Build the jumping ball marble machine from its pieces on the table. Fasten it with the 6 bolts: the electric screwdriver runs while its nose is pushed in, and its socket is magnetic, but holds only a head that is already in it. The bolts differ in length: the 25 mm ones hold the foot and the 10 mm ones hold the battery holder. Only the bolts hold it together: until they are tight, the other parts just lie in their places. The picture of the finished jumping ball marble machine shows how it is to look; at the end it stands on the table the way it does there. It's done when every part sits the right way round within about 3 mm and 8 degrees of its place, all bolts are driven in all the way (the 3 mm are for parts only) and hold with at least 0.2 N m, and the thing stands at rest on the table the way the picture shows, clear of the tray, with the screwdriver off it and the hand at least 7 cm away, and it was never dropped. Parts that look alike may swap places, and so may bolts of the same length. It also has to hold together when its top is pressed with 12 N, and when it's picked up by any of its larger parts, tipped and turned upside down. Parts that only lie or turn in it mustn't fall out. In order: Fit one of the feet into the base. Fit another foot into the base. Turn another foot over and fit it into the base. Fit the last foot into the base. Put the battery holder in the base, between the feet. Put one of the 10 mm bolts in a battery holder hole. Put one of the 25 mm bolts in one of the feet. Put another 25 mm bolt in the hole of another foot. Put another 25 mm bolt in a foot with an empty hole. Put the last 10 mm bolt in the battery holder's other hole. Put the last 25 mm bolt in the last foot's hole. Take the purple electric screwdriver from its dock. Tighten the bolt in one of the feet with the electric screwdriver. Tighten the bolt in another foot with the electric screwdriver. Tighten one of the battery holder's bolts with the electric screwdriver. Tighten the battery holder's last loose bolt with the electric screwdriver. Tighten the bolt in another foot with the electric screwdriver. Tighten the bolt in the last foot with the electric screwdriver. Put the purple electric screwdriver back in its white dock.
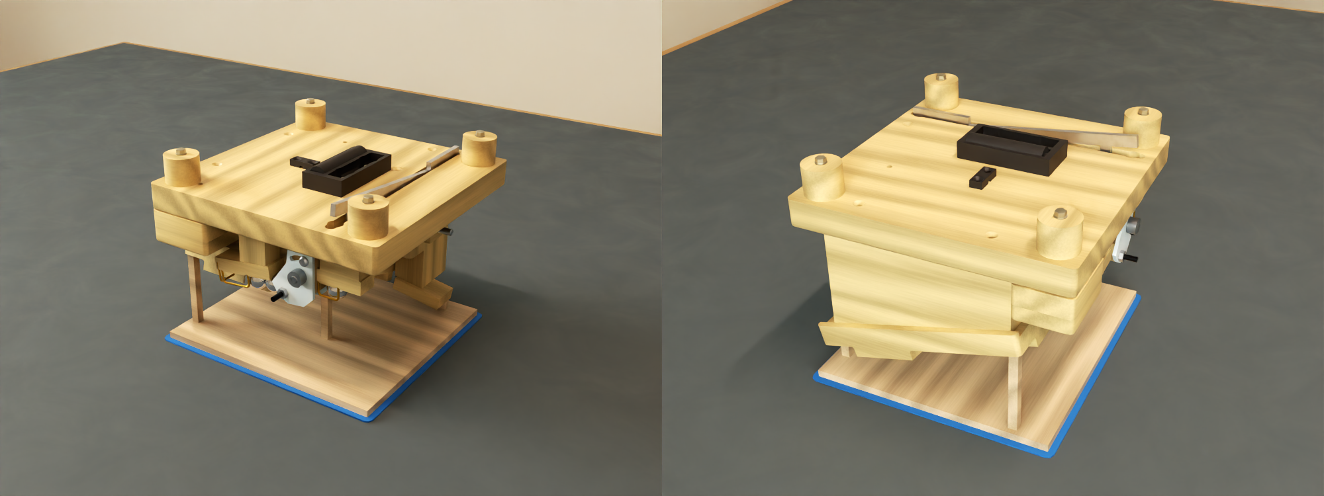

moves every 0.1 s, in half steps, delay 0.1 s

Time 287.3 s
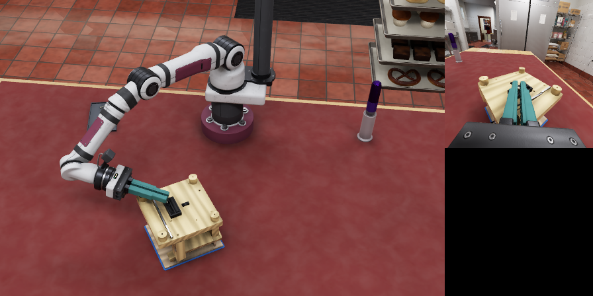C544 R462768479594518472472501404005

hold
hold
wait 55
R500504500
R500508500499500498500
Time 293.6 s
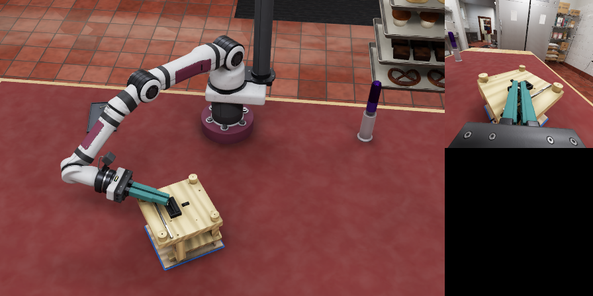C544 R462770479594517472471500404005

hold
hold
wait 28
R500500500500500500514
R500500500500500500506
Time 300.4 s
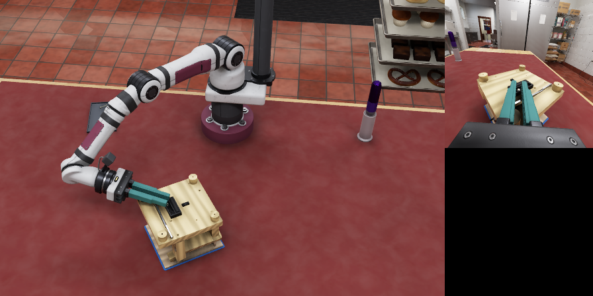C544 R462770479594517472471500404011

hold
hold
hold
hold
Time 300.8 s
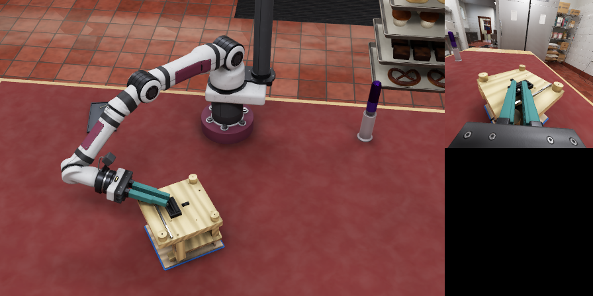C544 R462770479594517472471500404011

hold
hold
hold
hold
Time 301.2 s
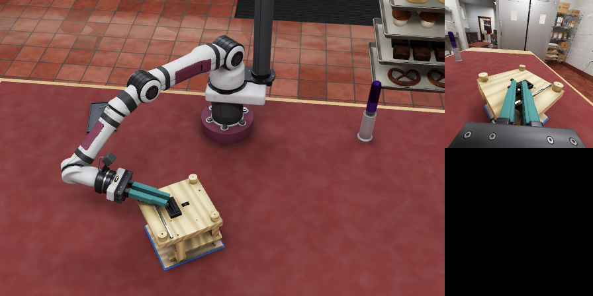C544 R462770479594517472471500404011

hold
hold
hold
hold
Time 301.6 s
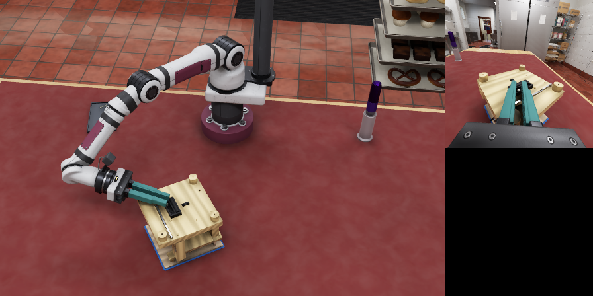C544 R462770479594517472471500404011

hold
hold
hold
hold
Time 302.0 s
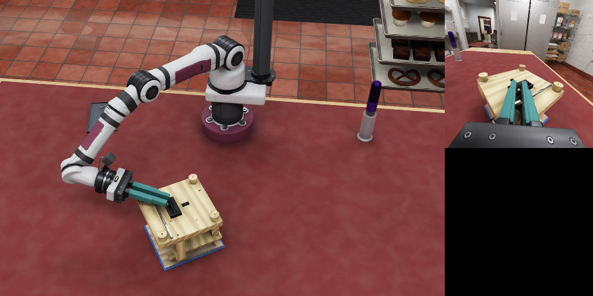C544 R462770479594517472471500404011

hold
hold
hold
hold
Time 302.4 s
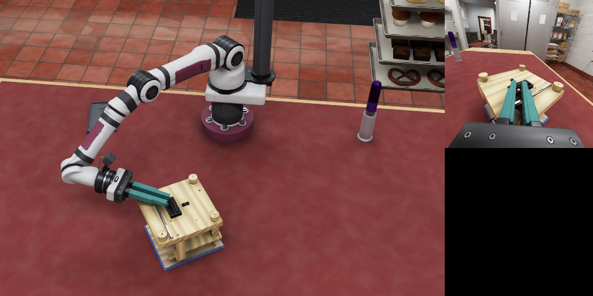C544 R462770479594517472471500404011

hold
hold
hold
hold
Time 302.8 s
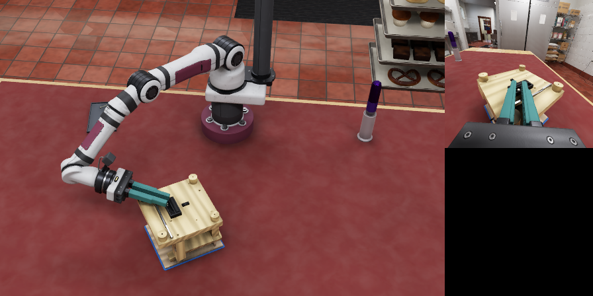C544 R462770479594517472471500404011

hold
hold
hold
hold
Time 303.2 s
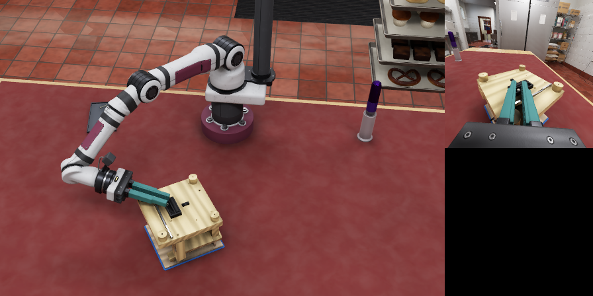C544 R462770479594517472471500404011

hold
hold
hold
hold
